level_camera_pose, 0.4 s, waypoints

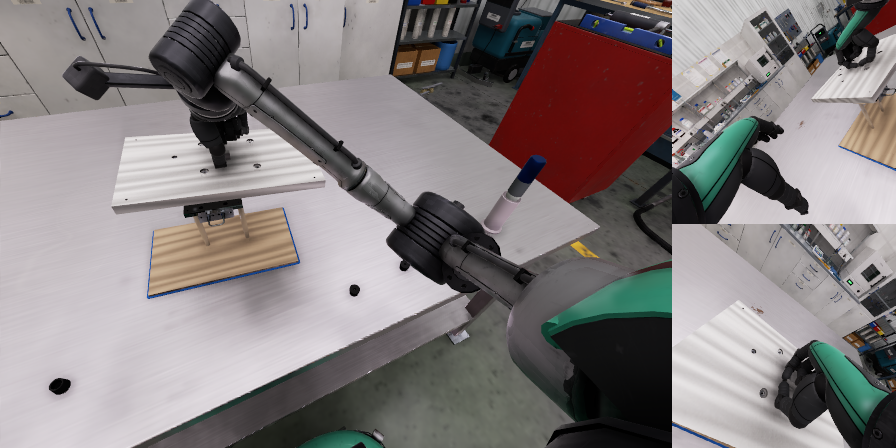R -165 290 387, 0 100 2, -32 -2 95, 0, tips 17 38 106, 19 56 108, 7 45 63, -10 43 56, -22 42 51. L -451 239 238, 6 94 34, -16 34 -93, 96, tips 15 12 123, 21 -106 124, 4 -106 125, -13 -107 122, -28 -104 102. Base. Head -26 39. Camera 491, 6 74 67, 100 -7 0
R459572347500600502468498595000t500500500i500500500m500500500r500500500l500500500 L387560310506594534484534407096t500500500i500500500m500500500r500500500l500500500 B500500500 E500500

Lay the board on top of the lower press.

R450577341500600502467498595000t502514491i504484487m500500501 L387560309 B500500501 E499500
